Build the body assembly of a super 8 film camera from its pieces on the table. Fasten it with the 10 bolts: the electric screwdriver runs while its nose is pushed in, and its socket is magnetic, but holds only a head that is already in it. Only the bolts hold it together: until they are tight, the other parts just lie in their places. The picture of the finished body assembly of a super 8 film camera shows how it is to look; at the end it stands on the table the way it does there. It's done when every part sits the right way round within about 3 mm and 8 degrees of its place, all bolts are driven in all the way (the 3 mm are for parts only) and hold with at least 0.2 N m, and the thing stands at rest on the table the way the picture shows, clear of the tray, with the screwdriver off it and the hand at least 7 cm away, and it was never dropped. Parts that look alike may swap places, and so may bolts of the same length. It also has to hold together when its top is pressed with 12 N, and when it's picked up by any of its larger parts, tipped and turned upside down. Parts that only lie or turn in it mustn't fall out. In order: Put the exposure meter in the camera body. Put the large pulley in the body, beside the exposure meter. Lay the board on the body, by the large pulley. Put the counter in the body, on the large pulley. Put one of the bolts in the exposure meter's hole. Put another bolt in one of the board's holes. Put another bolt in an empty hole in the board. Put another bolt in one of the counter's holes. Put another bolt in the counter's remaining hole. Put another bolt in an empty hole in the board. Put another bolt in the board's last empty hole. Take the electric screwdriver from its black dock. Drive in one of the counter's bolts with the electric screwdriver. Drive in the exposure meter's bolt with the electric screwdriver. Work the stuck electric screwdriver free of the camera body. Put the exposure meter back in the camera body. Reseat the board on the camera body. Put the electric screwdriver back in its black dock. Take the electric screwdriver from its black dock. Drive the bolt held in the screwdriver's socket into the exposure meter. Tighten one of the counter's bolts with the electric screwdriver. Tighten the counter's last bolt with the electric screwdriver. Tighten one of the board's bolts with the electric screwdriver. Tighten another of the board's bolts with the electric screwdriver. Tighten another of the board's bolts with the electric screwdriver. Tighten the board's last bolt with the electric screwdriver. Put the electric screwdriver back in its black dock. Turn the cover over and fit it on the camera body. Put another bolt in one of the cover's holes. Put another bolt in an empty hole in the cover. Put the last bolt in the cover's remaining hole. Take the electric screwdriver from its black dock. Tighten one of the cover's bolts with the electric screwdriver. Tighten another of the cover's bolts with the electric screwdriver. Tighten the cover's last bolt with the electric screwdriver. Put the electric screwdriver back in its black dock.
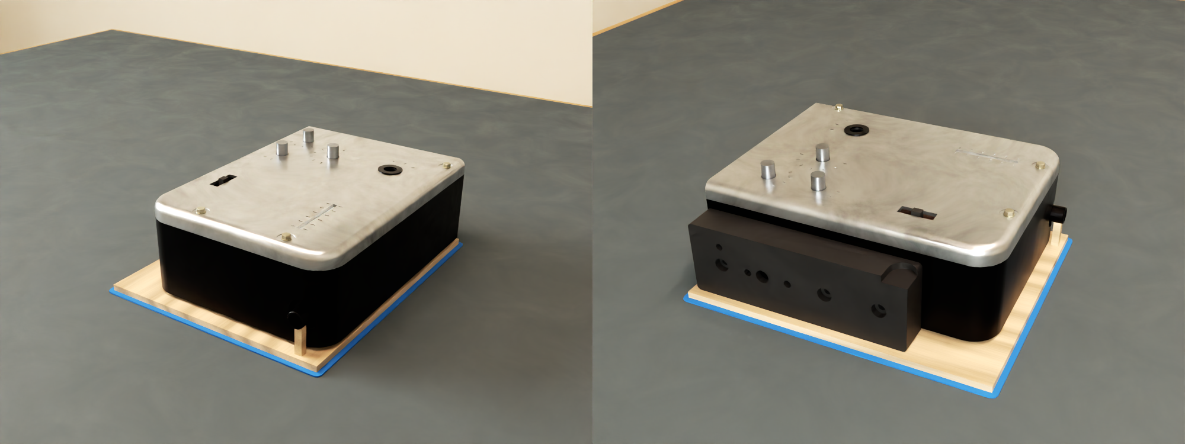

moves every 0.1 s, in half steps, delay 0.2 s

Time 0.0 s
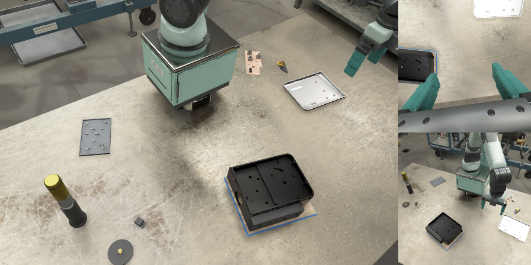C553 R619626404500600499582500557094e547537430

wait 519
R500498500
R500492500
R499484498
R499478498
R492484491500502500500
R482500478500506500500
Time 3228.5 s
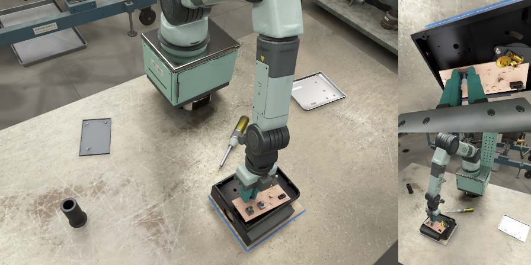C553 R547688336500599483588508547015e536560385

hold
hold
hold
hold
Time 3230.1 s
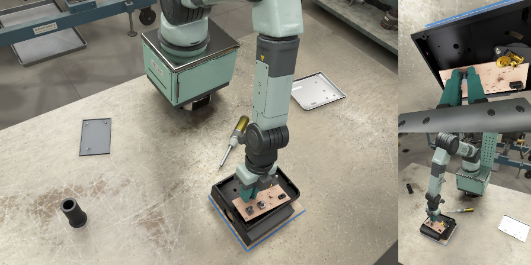C553 R547688336501598482588508547015e536559385

hold
hold
hold
hold
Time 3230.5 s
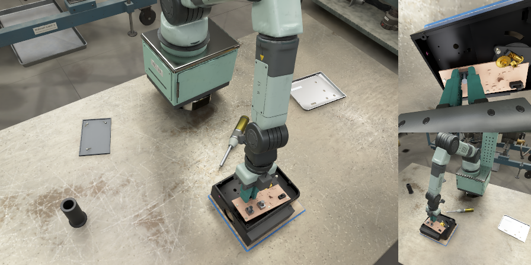C553 R547688336501598481588508547015e536559385

hold
hold
hold
hold
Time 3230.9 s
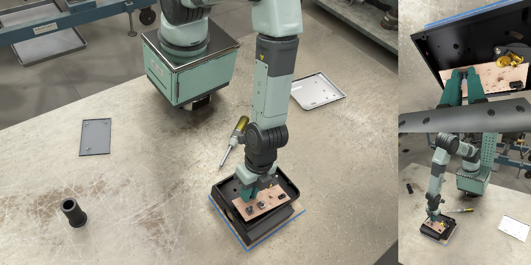C553 R547688336501598481588508547015e536559385

hold
hold
hold
hold
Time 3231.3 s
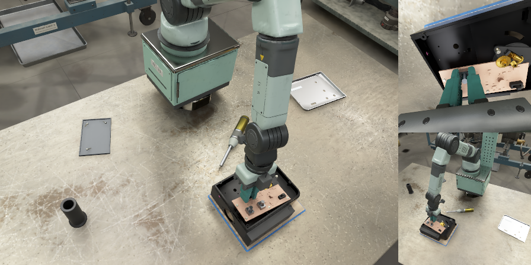C553 R547688336501598481588508547015e536559385

hold
hold
hold
hold
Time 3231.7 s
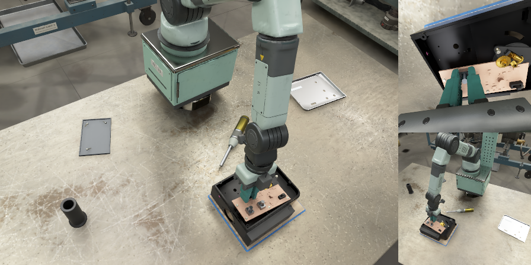C553 R547688336501598481588508547015e536559385

R499500498499498498500
R501500497499496498500
R500498496499494498500
R500498496497494499500
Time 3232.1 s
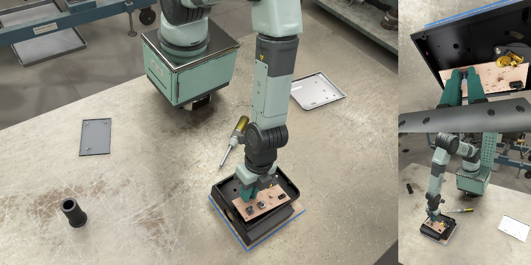C553 R547688336501598481588508547015e535559385

R500498496497494499500
R501500497500494500500
R501500497500494500500
R501500497
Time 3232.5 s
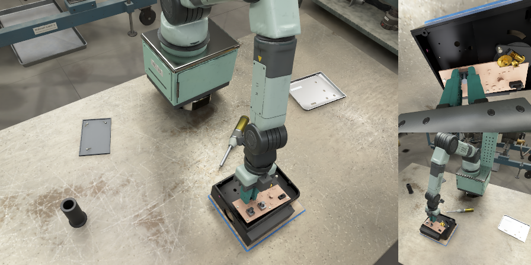C553 R548688335502598481586508550015e534559384

R501500497500494500500
R500500496
R499500498500496500500
hold
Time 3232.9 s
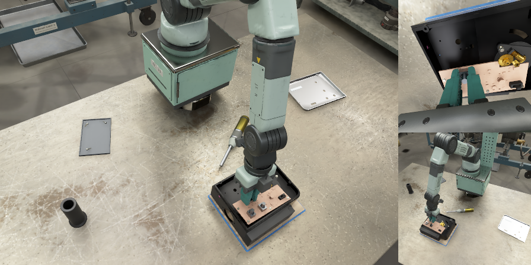C553 R548688334503598481584508553015e533560383

hold
hold
hold
hold
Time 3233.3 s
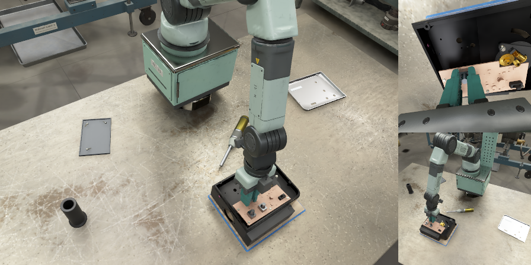C553 R548688333503598481584508554015e533560383

hold
hold
hold
hold
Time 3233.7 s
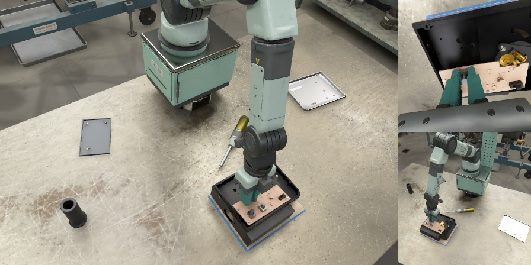C553 R548688333503598481584508554015e533560383

hold
hold
hold
hold
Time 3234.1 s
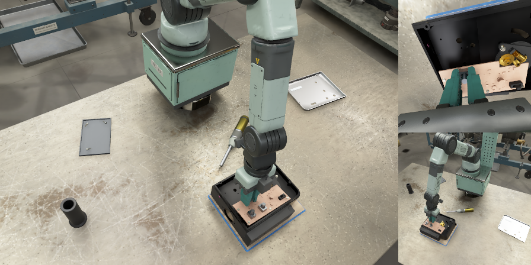C553 R548688333503598481584508554015e533560383

hold
hold
hold
hold
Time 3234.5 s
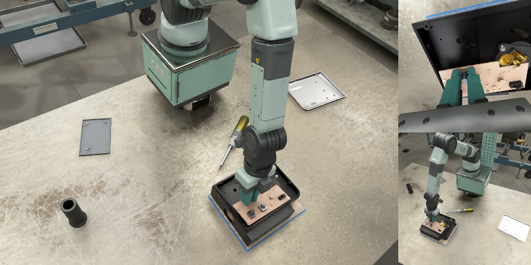C553 R548688333503598481584508554015e533560383

hold
hold
hold
hold
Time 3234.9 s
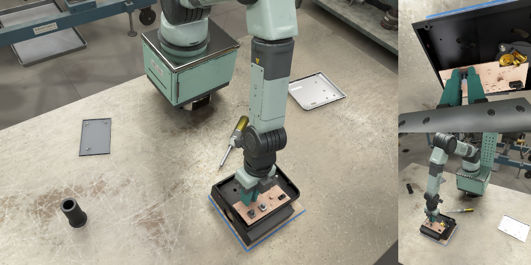C553 R548688333503598481584508554015e533560383

hold
hold
hold
hold
